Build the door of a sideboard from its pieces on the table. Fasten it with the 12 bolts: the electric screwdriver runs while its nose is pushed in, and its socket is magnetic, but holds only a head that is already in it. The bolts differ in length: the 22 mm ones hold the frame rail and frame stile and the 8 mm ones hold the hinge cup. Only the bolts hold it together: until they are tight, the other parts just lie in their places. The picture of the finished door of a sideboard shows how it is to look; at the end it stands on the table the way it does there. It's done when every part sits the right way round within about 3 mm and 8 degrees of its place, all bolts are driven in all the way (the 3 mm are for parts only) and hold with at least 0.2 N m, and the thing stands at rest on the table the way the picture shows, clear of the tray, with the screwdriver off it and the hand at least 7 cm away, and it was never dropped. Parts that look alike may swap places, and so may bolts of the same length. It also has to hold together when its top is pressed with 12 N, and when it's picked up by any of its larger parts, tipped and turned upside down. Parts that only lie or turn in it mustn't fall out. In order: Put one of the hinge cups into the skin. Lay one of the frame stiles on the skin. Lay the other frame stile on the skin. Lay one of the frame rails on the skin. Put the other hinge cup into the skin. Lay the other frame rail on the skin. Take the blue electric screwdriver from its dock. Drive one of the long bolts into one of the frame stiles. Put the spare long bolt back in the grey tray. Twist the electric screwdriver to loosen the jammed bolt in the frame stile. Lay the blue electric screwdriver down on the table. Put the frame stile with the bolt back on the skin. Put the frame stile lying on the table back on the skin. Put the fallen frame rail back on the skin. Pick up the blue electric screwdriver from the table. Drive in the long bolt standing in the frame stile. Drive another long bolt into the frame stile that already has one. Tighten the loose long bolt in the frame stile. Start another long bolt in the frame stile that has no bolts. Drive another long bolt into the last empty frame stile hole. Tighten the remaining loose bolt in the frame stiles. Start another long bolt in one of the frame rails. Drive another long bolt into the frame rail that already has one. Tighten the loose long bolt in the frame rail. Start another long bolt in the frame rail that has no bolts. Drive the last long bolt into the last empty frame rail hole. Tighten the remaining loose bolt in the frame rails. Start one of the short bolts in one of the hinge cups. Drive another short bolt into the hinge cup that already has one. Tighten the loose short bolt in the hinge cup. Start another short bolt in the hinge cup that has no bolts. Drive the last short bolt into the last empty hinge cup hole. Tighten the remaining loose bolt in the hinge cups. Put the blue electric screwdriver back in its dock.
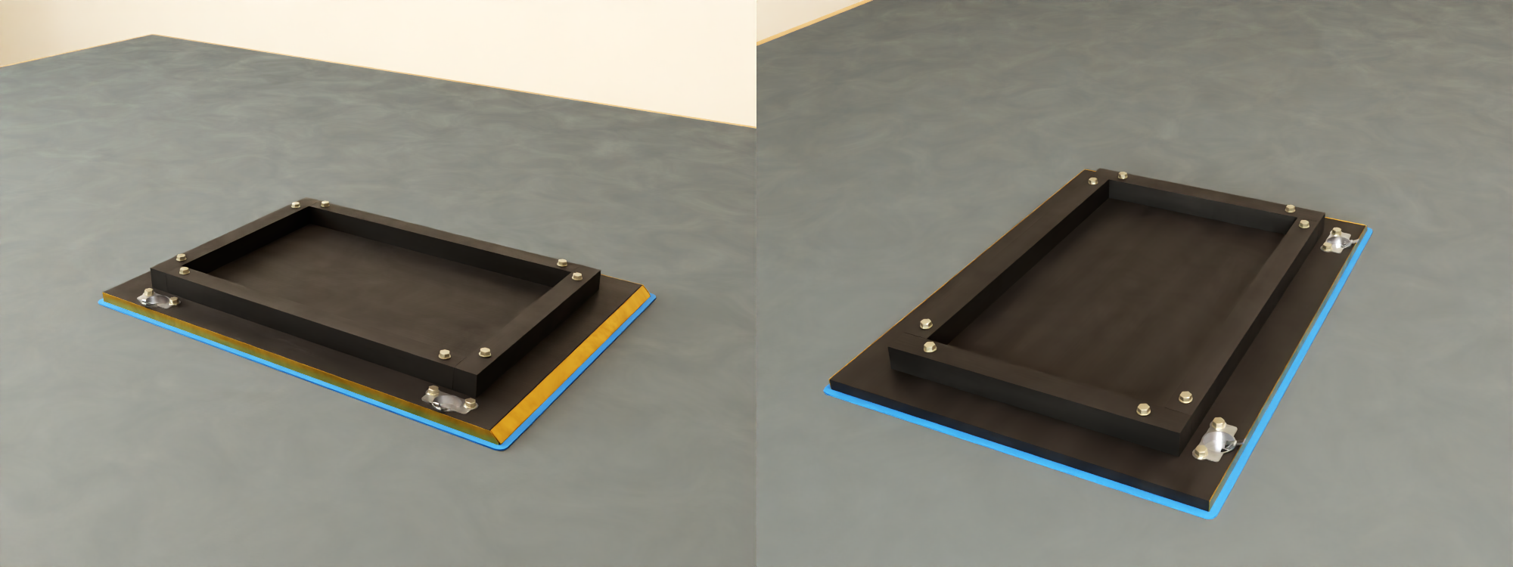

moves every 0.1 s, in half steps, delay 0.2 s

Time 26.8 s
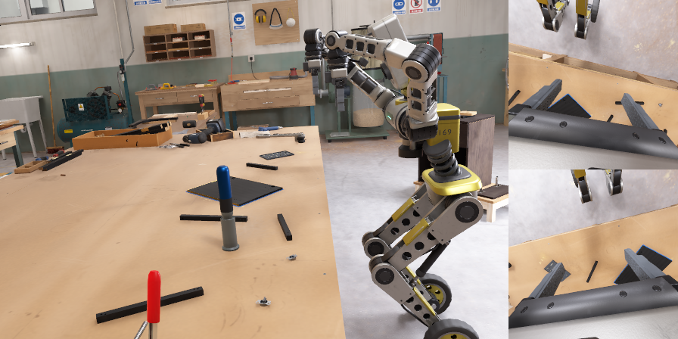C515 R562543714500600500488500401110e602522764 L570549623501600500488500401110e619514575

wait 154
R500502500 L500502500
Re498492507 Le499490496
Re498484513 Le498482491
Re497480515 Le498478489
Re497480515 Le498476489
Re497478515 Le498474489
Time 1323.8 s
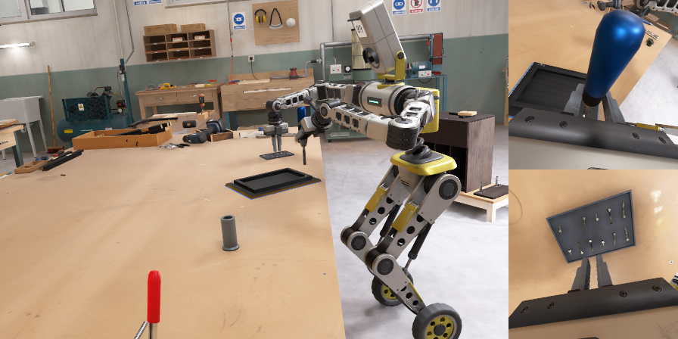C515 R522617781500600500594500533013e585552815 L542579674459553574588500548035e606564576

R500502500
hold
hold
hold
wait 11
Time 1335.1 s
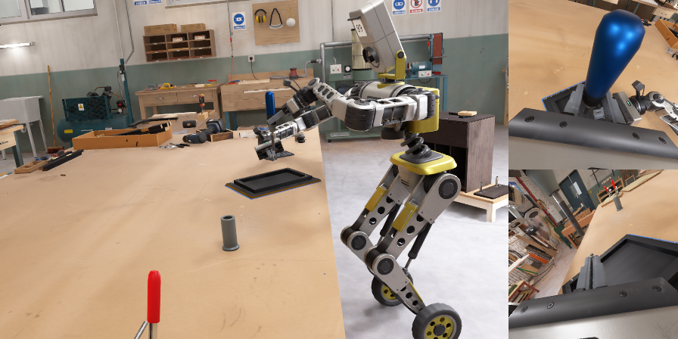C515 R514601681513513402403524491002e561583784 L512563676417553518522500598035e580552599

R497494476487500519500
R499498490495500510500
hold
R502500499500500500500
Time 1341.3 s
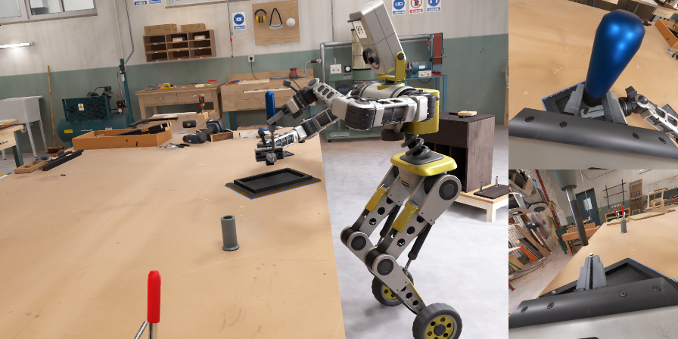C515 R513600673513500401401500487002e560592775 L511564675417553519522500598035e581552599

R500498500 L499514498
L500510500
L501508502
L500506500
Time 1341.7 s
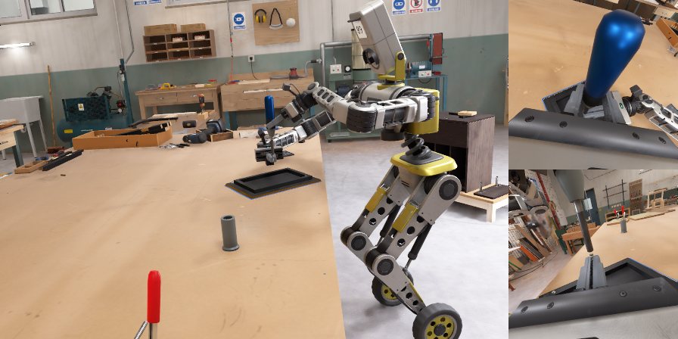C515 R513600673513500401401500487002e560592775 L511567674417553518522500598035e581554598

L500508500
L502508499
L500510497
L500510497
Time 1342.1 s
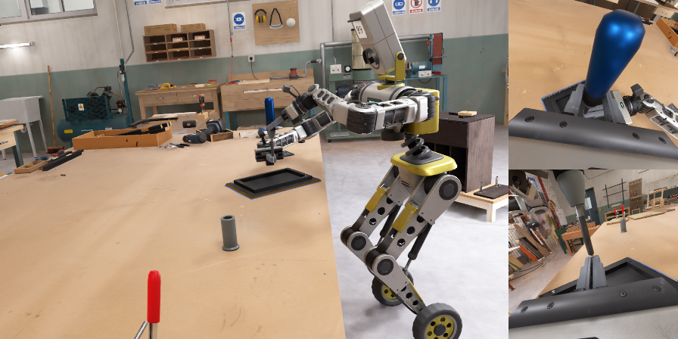C515 R513600673513501401401500487002e560592775 L511569674417552519522500598035e581555598

L499512498
R500494500497500500507 L500512500
L500512500499500498500
hold
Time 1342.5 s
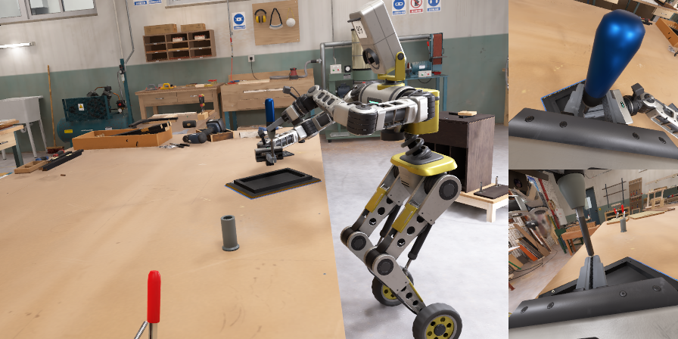C515 R513600673513501401401500487003e560592775 L511570674417552519522500598035e581555598

L500508500499500498500
hold
L502506499
R502494499 L502504499
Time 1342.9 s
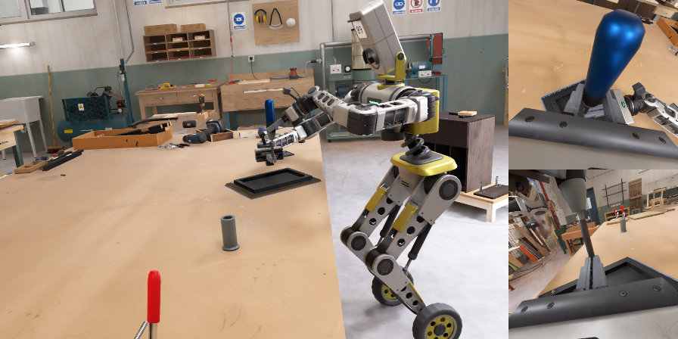C515 R513600673512501401401500488002e560592775 L511570674417552519522500598035e581556598

L500502500
L500500500
L501500502500500500500
L501502502
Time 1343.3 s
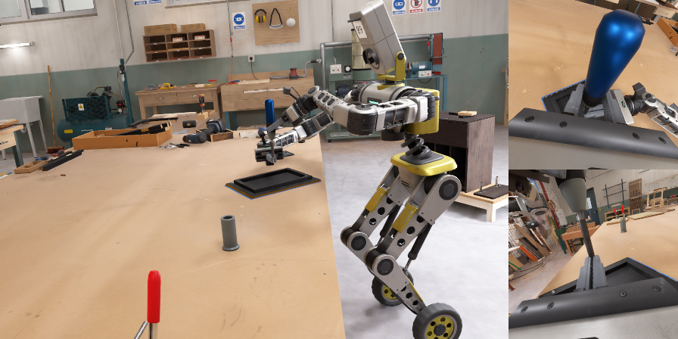C515 R513600673512501401401500488003e560592775 L511570674417552518522500598035e581556598

R500498500500500500507
R500498500500500500490
hold
hold
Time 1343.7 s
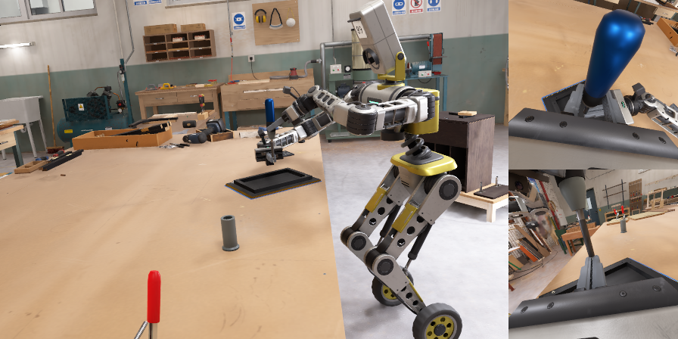C515 R513600673513501401401500487001e560592775 L511570674417552518522501598035e581555598

L500502500
hold
hold
hold
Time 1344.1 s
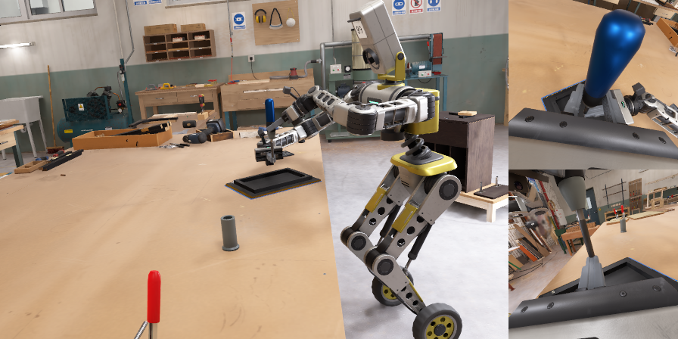C515 R513600673513501401401500487000e560591775 L511570674417552518522501598035e581556598

hold
hold
hold
hold
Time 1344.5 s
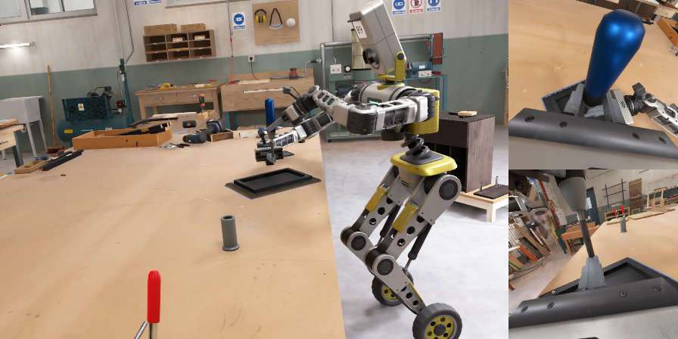C515 R513600673512501401401500488000e560591775 L511570674417552518522500598035e581555598

hold
hold
hold
R502498499498500501514
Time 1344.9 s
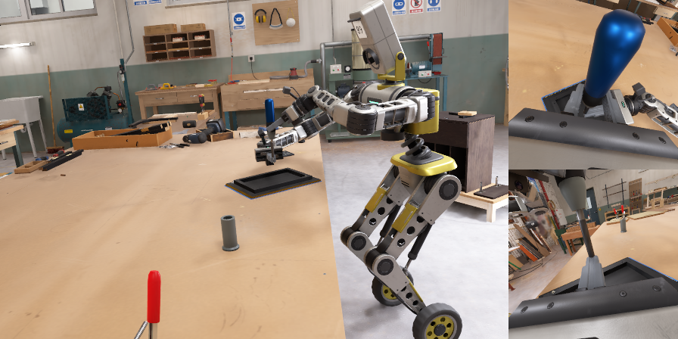C515 R513600673512501401401500488000e560592775 L511570674417552518522500598035e581555598

hold
hold
hold
hold
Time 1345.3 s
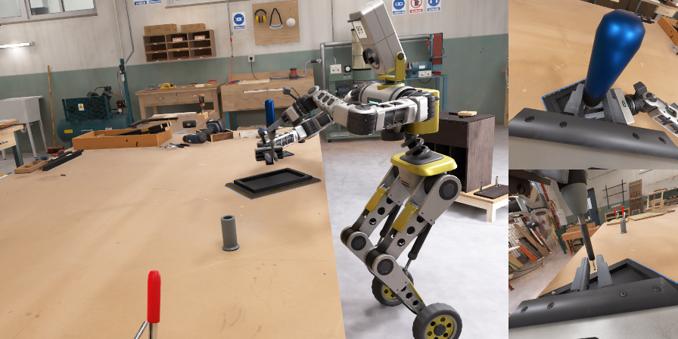C515 R513599672513500401401499487014e560591775 L511571674417553518522501598035e581556598

L500494500
L500492500
hold
L503494500
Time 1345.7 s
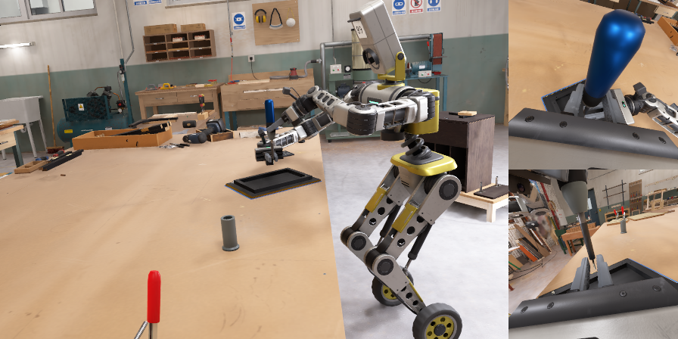C515 R513600673513500401401500487014e560592775 L511570674417553518522500598035e581556598

hold
hold
hold
L500498500
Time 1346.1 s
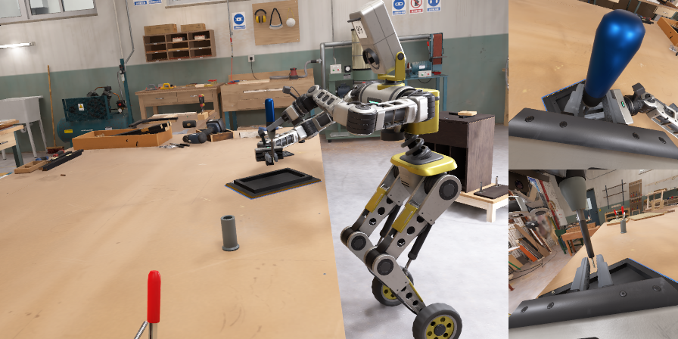C515 R513600673512500401401500488014e560592775 L511570674417553518522500598035e581555598

hold
L500498500
hold
hold
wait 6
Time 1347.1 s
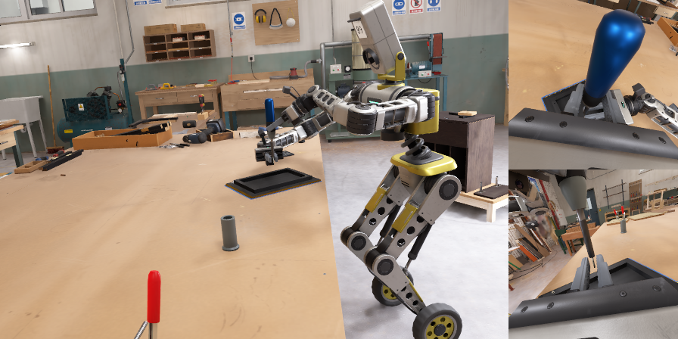C515 R513600673512500401401500488014e560592775 L511570674417553518522500598035e581555598

hold
hold
hold
hold
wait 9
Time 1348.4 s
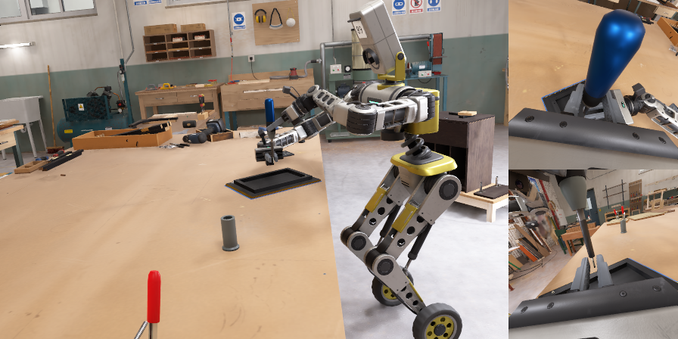C515 R513600673512500401401500488014e560592775 L511570674417553518522500598035e581555598

hold
hold
hold
hold
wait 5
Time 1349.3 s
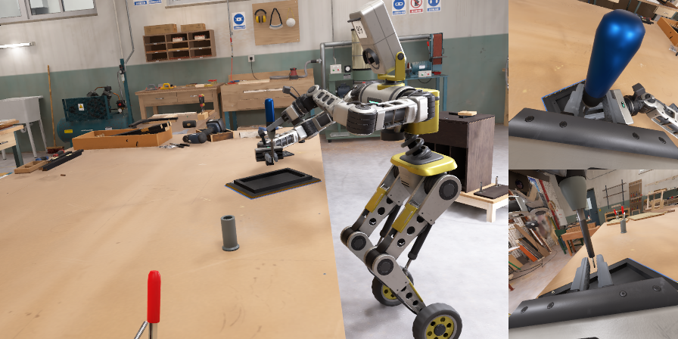C515 R513600673512500401401500488014e560592775 L511570674417553518522500598035e581555598

hold
hold
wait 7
R500500503
R501500510 L500496500
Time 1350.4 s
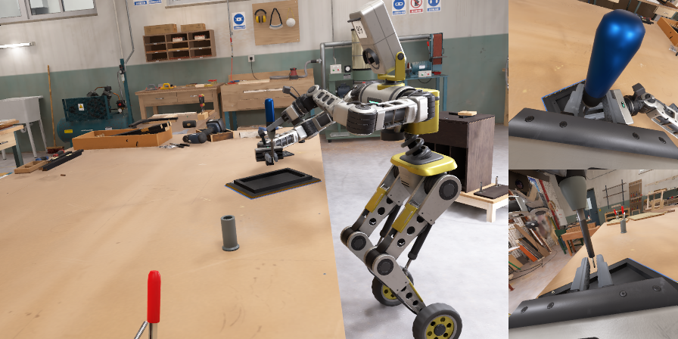C515 R513600673512500401401500488014e560592775 L511570674417553518522500598035e581555598

R498502523502498499500 L500494500
R497504542506498500500 L499490496500502500500
R495508565514500504503 L494492487500506500500
R497510582525500507500 L482498470500510500500
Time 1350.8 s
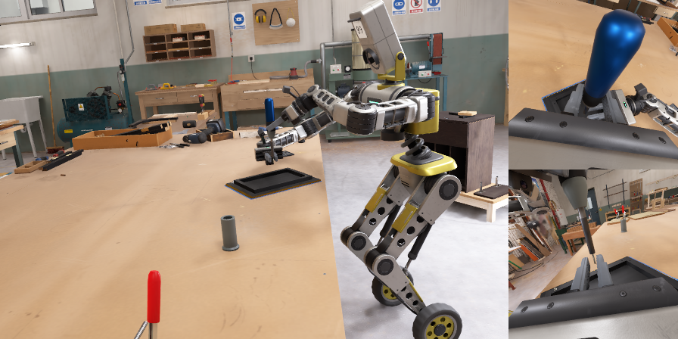C515 R513600676513501401401500487014e560591776 L511569674417553518522500598035e581555598

R499512594533498511497 L474506454500516500500
R501514602540498513500 L465514441500522500500e540508452
R502514609546498513500 L460522432500526500500
R502512612547496515500 L458524428500528500500
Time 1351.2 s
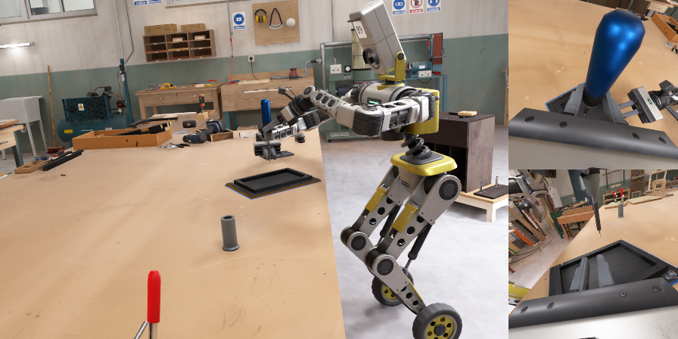C515 R512603694513521403401496486014e563584788 L506570667419553526531500595035e585556593

R502516612547496512500 L460528429501526502500
R502514609547496512500 L462526435503522503500
R503514611547494512500 L470528447501520502500
R502514609546494510500 L479530463498514501500
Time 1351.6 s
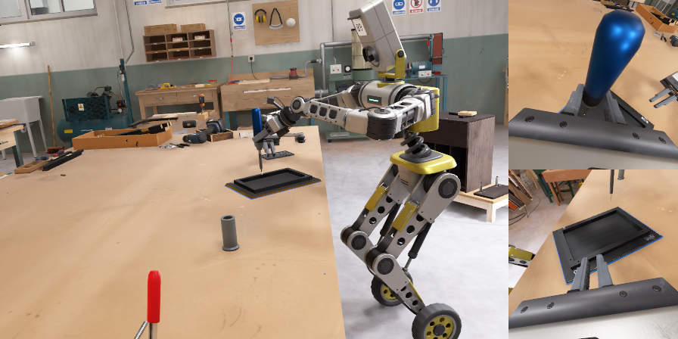C515 R512606718511554416402492483014e568571799 L497576652426553542549500587035e593558585

R501514611546494510500 L487528479498508501500
R500510613546492510500 L495520491
R500508616546492510500 L499510498
R500508616546492510500
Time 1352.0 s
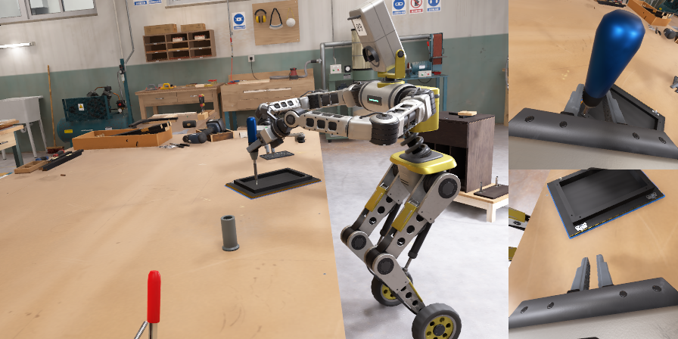C515 R512609741508579440403491476014e572563806 L493582645430553548557500582035e594562584

R503508614548492509500
R505508612548492509500
R504508608546492508500
R504512597542492506500
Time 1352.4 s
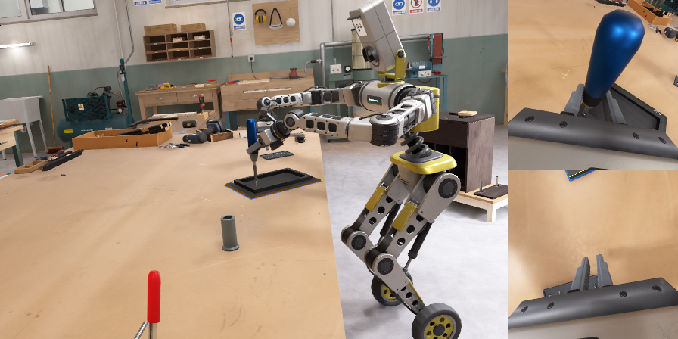C515 R513610766504595470406494468014e577559810 L493583645430553548557500582035e594562584

R502520578534494505500
R499528551521496503500
R499532527511498501500
R501526510
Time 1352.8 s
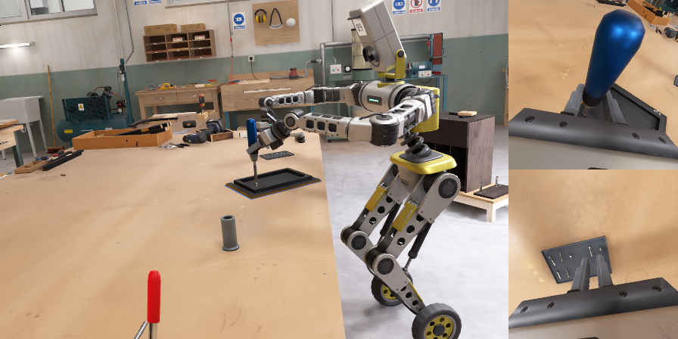C515 R513614785500600497407499462014e580558812 L493583645430553548557500582035e594562584

R501518502
R500508500
hold
hold
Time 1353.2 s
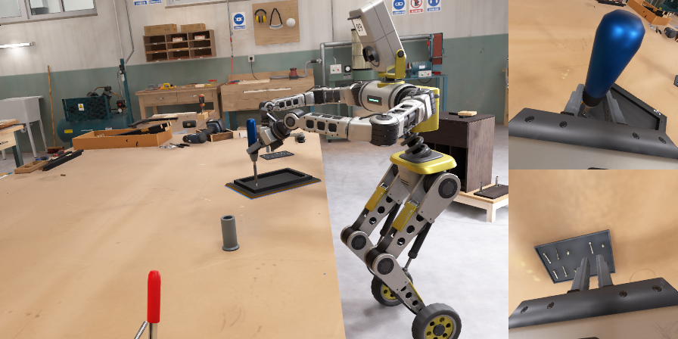C515 R513618787500600500408501462014e581559812 L493583645430553548557500582035e594562584

hold
hold
hold
hold
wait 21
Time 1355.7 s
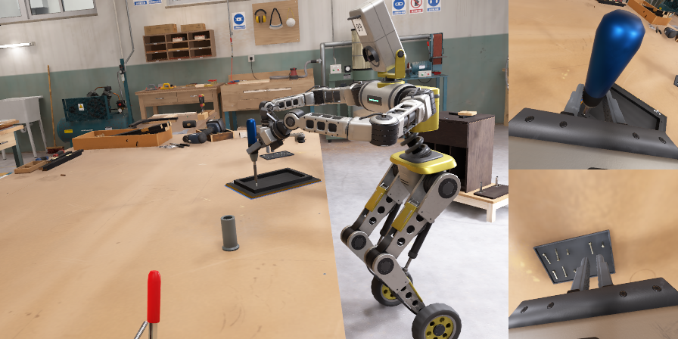C515 R513618787500600500408500462014e581559812 L493583645430553548557500582035e594562584

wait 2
R502504496 L503498500
R503508492 L505500503
R506514489 L509502511
R508516485 L510504515
R505516488 L509504513
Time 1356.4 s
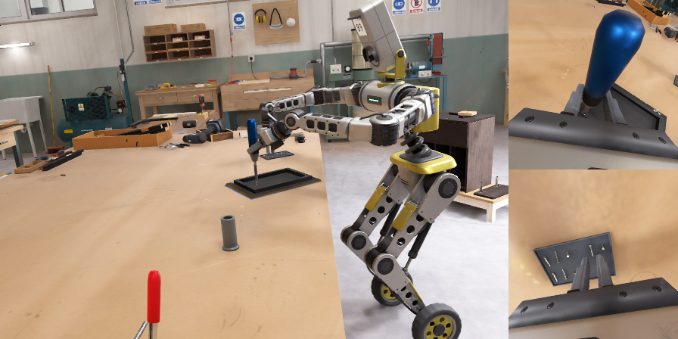C515 R514620786500600500408500462014e581559812 L494583646430553548557500582035e595562584

R502514493 L509504511
R499512498 L505504506
R500510500 L501506502
R500508500 L500506500
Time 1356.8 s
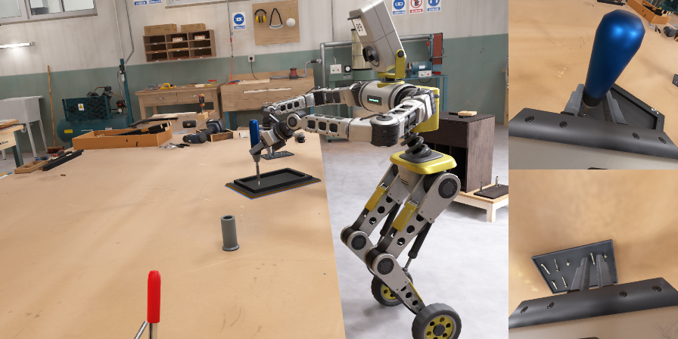C515 R514623784500600500408500462014e580560812 L495585648430553548557500583035e595563584

R500506500500500500497 L500504500
L501504502
R500502500500500500497 L498506501
hold
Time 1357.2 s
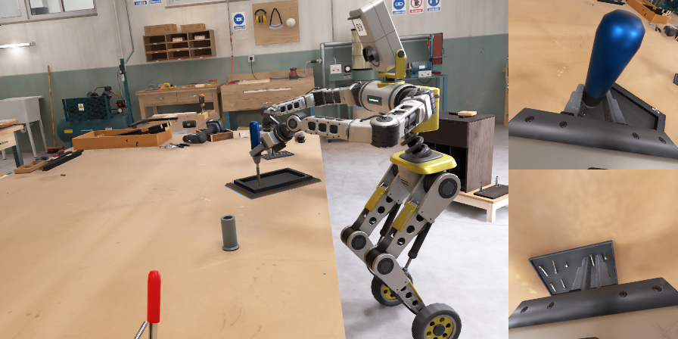C515 R514624784500600500408500462011e580560812 L495586648430553548557500582035e595563584

R500502500500500500497 L500500500
hold
hold
hold
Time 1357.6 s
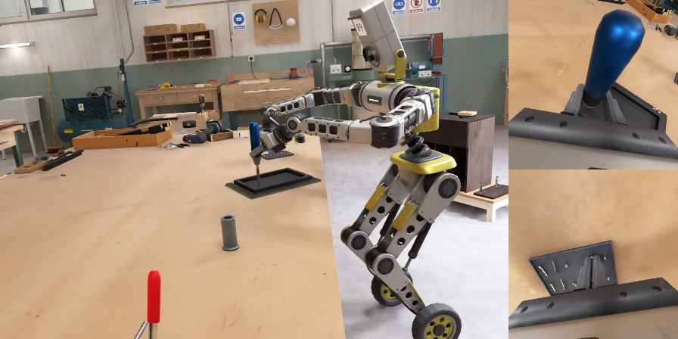C515 R514624784500600500408500462002e580560812 L495587649430553548557500582035e595564584

hold
R501502502500500500507
hold
hold
hold
